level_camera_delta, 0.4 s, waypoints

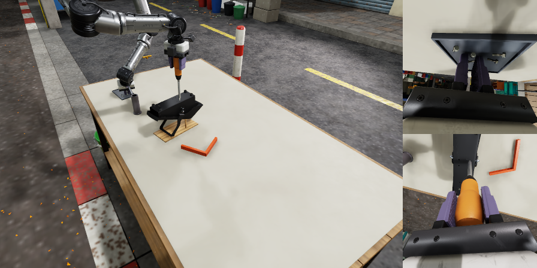R -105 439 1077, 0 100 1, 89 0 -46, 37. L -475 765 1456, -21 85 49, -91 0 -41, 10. Base. Camera 788, 0 61 80, 100 0 0

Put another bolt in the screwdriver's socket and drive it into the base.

R500500500500500500463 L500501500500500500491
